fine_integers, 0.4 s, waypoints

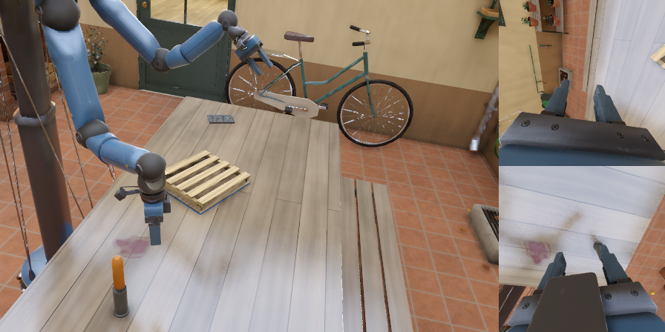R 385 -582 243, 5 -5 -100, 12 -99 5, 62. L 741 39 544, 69 -18 -70, -64 29 -71, 44. Base. Camera 480 -1478 1065, 14 83 -54, 99 -9 12
38500,-58192,24314,30833,1810,673,6221,74133,3872,54372,-14017,20693,-7989,4421,0,0,0

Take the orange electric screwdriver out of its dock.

29380,-65432,25749,30911,114,470,6221,74141,3869,54369,-14020,20690,-7985,4421,0,5,-1
